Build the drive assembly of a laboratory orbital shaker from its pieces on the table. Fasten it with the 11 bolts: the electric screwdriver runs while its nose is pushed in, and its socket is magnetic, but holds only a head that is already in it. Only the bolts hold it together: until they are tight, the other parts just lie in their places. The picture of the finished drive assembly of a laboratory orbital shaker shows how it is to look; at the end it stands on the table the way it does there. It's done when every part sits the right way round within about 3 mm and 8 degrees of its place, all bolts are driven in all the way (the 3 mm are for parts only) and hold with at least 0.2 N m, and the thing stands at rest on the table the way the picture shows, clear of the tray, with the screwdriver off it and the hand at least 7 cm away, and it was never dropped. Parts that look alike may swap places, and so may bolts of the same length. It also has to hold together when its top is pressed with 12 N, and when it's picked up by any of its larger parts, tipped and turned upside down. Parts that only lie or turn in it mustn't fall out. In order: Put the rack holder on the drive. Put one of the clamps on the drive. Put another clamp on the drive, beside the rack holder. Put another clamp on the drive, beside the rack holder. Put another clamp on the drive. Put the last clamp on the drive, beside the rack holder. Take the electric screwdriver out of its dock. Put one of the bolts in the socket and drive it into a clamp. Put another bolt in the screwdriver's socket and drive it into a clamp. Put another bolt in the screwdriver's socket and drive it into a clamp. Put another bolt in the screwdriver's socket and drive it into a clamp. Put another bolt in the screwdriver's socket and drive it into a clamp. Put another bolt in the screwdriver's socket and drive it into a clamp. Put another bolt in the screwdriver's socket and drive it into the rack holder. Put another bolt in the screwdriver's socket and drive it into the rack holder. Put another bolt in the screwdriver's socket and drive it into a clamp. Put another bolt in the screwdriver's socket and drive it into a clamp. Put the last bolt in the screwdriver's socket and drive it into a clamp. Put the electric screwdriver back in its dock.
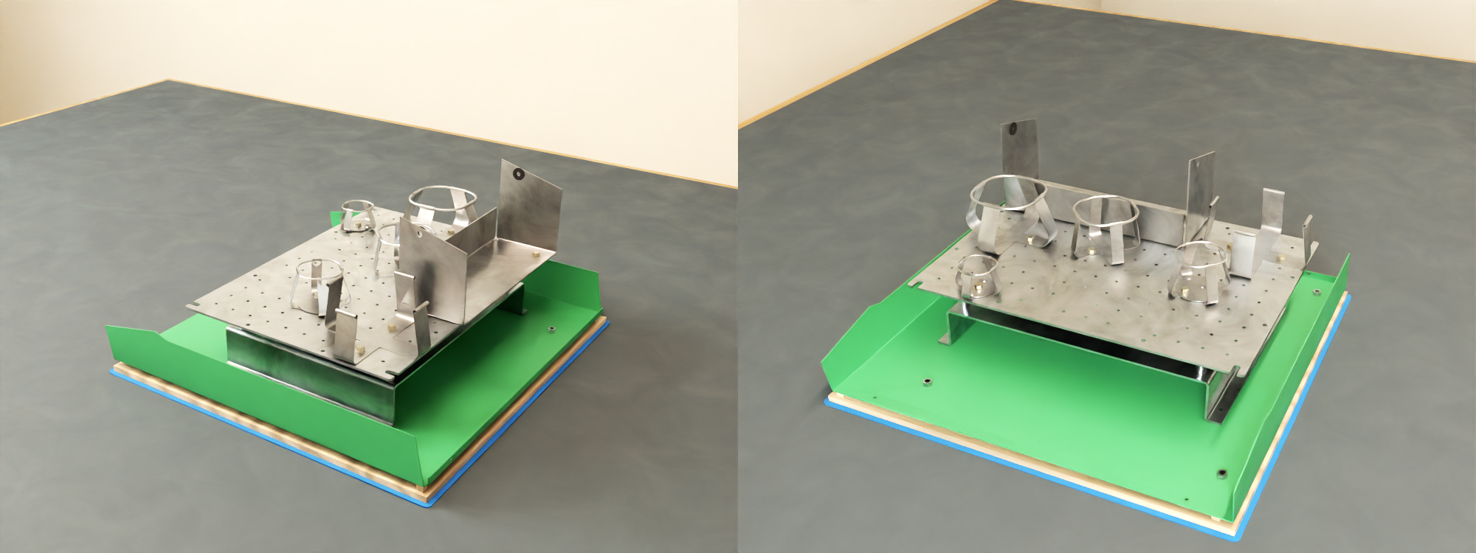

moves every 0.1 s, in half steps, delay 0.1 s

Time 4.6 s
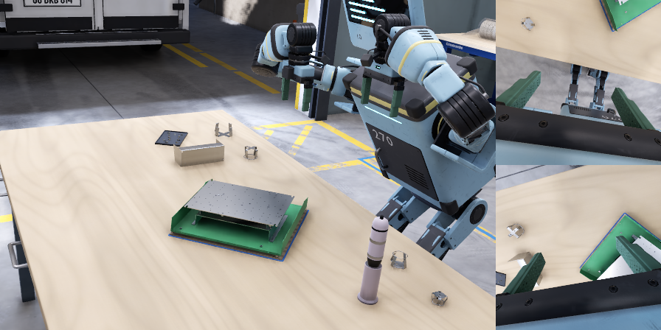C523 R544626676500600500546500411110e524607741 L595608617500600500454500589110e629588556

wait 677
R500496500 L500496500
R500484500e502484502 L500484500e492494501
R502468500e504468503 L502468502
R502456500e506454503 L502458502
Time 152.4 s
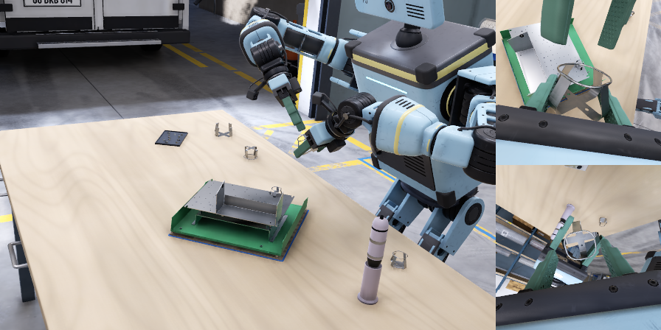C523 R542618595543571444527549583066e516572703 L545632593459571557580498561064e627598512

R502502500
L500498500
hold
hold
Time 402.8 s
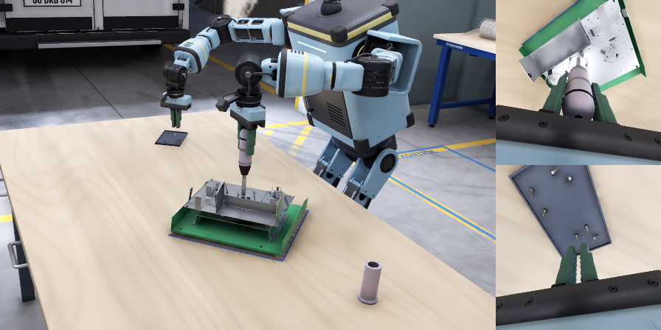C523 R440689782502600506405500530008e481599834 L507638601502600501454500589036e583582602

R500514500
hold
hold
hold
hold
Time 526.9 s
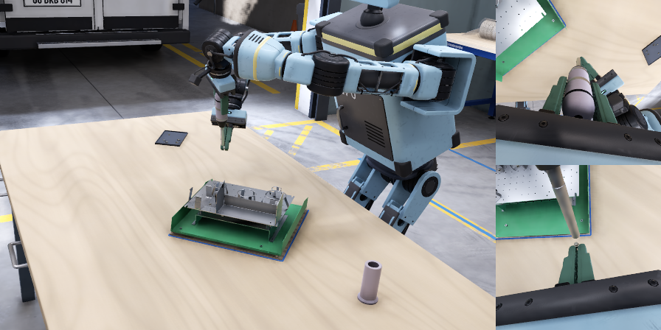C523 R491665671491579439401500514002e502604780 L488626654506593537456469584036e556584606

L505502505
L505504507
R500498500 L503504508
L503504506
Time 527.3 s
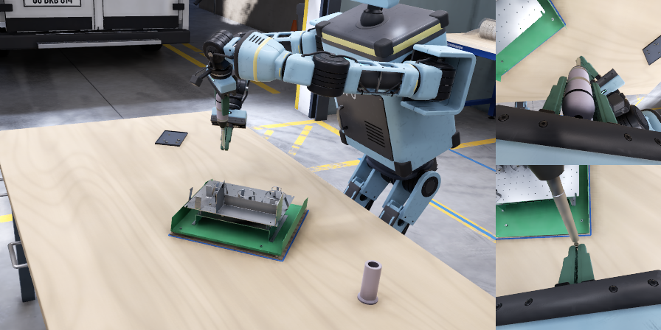C523 R491665671491579439401500514002e502604780 L489627655506593537456469584036e557584606

L503504504
L500502502
L500502502
L500502502
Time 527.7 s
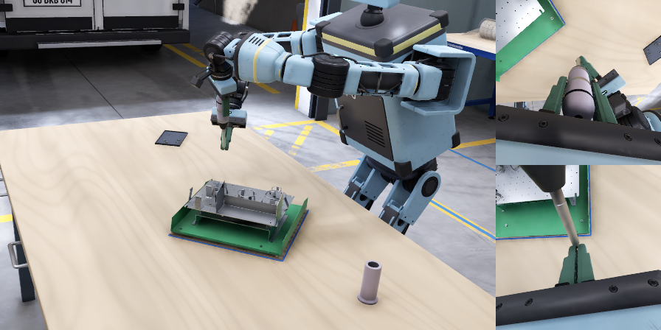C523 R491665671491579439401500514002e502604780 L489628656506593537456469584036e557585606

L502502502
hold
L502500502502500500500
hold
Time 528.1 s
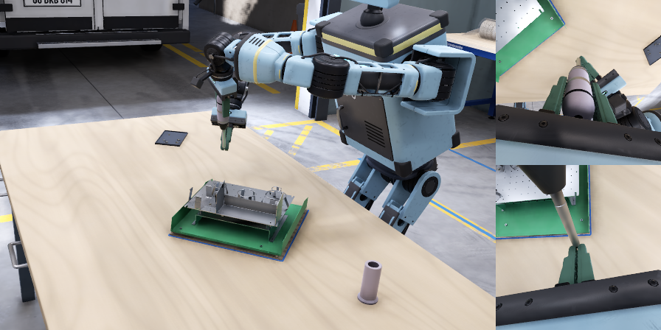C523 R491665671491579439401500514002e502604780 L489629656506593537456469584036e557585605

L500500502
hold
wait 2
L500502502
L500506502
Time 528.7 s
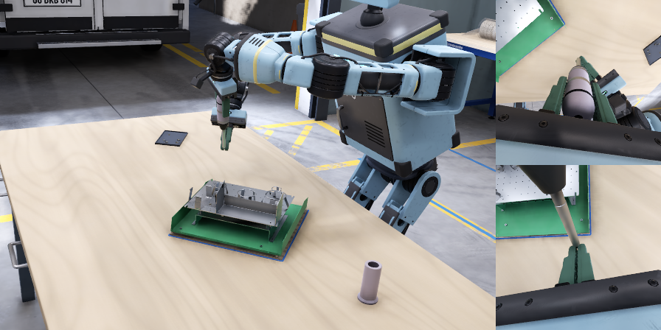C523 R491665671491579439401500514002e502604780 L489629656506593537456469584036e557585605

L501508504
L501508504
L501506506
hold
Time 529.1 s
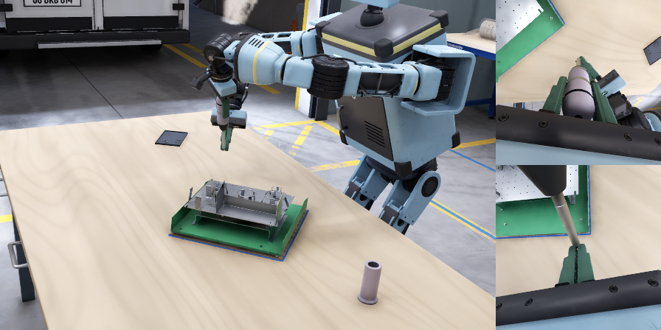C523 R491666672491579440401500514002e502604780 L489629656506593537456469584036e557586606

L501506506
hold
hold
hold
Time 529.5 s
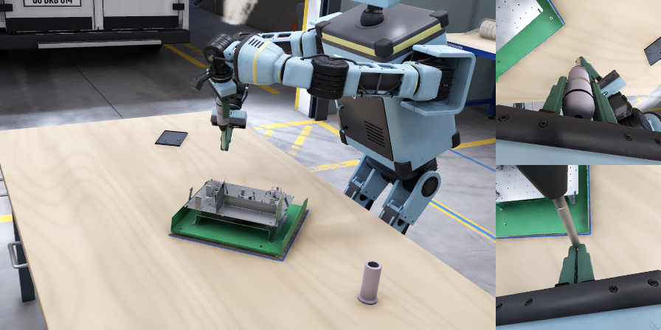C523 R491666672491579439401500514002e502604780 L489630657506593537456470584036e556586606

L500502502
L502498500
L502496500
L502494498
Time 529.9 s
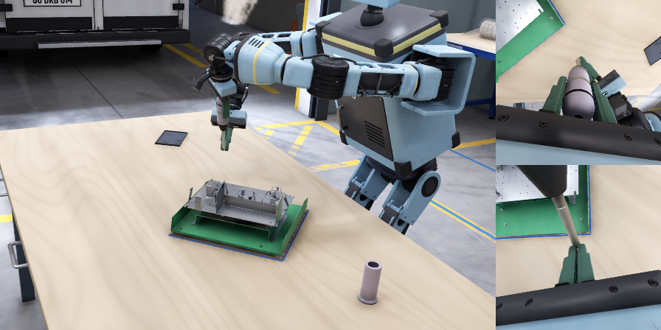C523 R491665671491579439401500514002e502604780 L489629656506593537456469584036e557586605

hold
hold
hold
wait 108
R500498500500500500515
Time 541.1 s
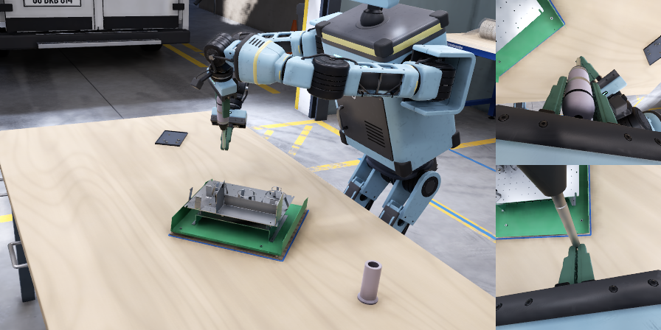C523 R491665671491579439401500514002e502604780 L489629656506593537456469584036e557585605

R500500500500500500510
L500498500
hold
hold
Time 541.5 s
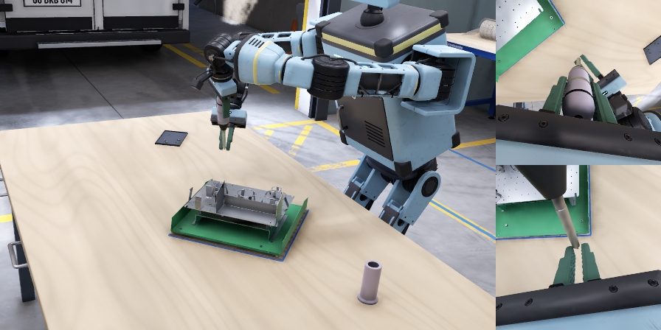C523 R491665671491579439401500514012e502604780 L490629656506592538456469584036e557586605

R500498502 L500492498
R501492506500500500497 L501484494
R502484514500500500506 L504478487498500500500
R501478522 L509478479e510480481
R494482531504500499500e509480523 L524484465494500501500
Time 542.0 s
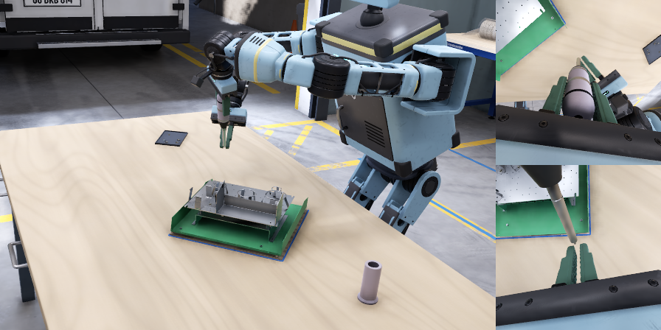C523 R492663673491579439401500514008e503602783 L490626654506593537456470585036e558583603

R485494540506500499500 L540490448492498501500
R474502550510500499500 L552494435488498502500
R468516565514500496500 L560500423486498500500
R458516576516500498500 L564490419484500500500
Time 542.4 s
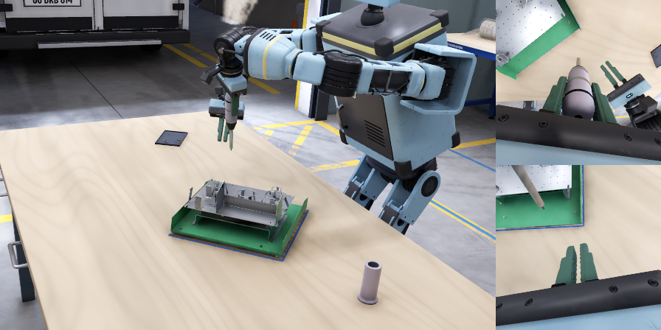C523 R488662683492582443401500514008e507599789 L499625643505595530455475586036e566580589

R453520587516500498500 L567486414484500500500
R449522587518500498500 L567486414484500500500e562480433
R449526587518500498500e513488522 L567484414484498500500
R451524587518500498500 L567488414484498500500
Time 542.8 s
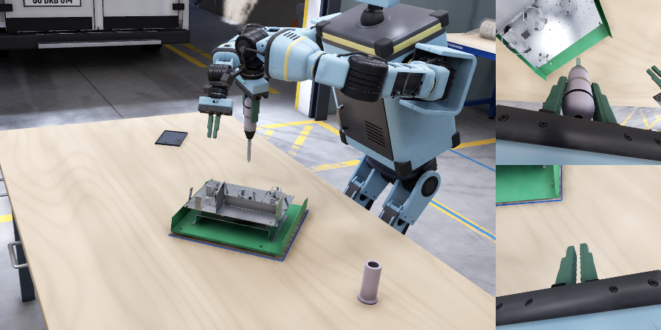C523 R477666701494589454401500514008e511597796 L513623624504598518455486588036e579577574

R453522589518500498500 L565498415486498502500
R454524591520500497500 L562508419486498502500e570496452
R454522593520500497500 L557516424486500500500
R452520595518500498500 L546524437488500500500
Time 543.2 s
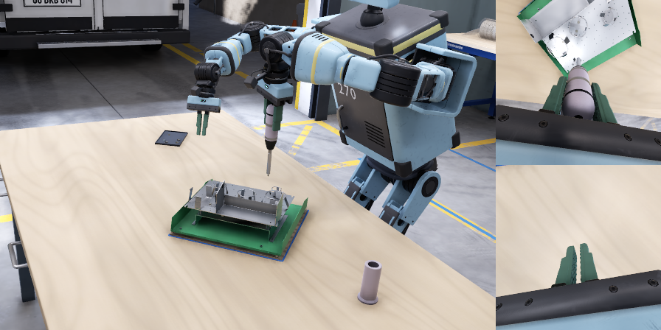C523 R467671721495594466401500514008e513596799 L527623606502600507454495589036e594576563

R454524595518502498500 L536540453492500499500
R452518591518502498500 L520542471494500501500
R452518591520500497500 L510548487
R451520589520500497500 L501542496
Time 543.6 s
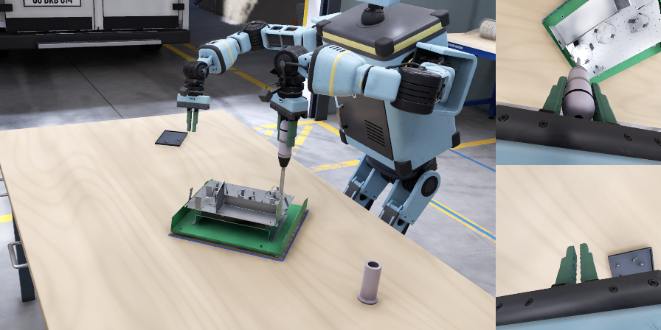C523 R457676741498598479401501514008e514597800 L534632597502600501454500589036e600581559

R451520589518500500500 L498528500e498506498
R453520587518500500500e488504485 L498514500
R455520585520500497500
R452514579518500500500
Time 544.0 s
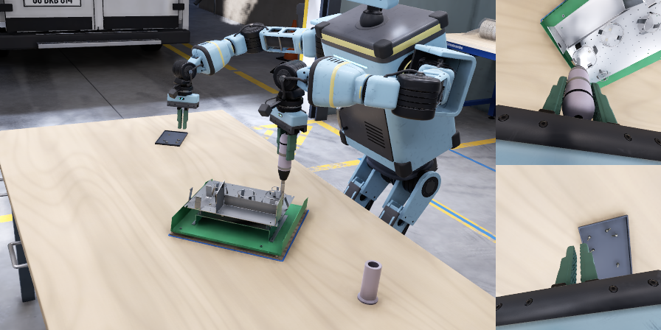C523 R447680760499600492401500514008e511598796 L534638597502600501454500589036e600581559

R458526580518500498500
R461520570514500498500
R469516553512500500500
R480520535508500501500 L500498500
